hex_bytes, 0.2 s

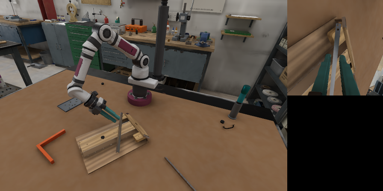R -124 526 567, 69 72 4, 72 -69 4, 18. Camera 599, 2 55 83, 100 -4 0

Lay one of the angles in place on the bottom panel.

802805838800800800C66
